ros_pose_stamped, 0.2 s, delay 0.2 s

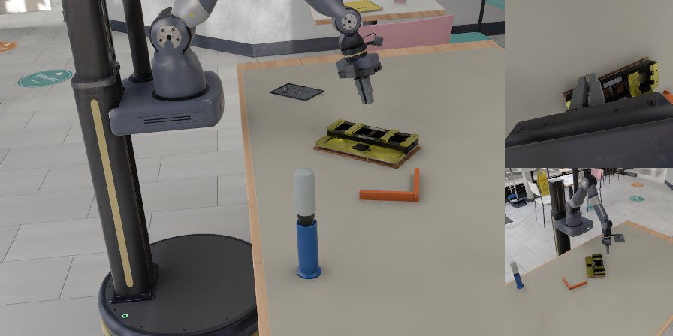R 574 -82 93, 22 -13 -97, 71 -66 25, 6. Base. Camera 230 -1797 763, 1 90 -44, 100 -5 -8
pose: {position: {x: 0.5736, y: -0.0820, z: 0.0933}, orientation: {x: 0.907, y: 0.401, z: 0.076, w: 0.105}}
gripper: {position: 0.0061}
base: {forward: 0.0000, left: 0.0000, turn_left: 0.000}

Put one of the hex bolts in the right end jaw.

pose: {position: {x: 0.6143, y: -0.1705, z: 0.0944}, orientation: {x: 0.943, y: 0.282, z: 0.174, w: 0.028}}
gripper: {position: 0.0000}
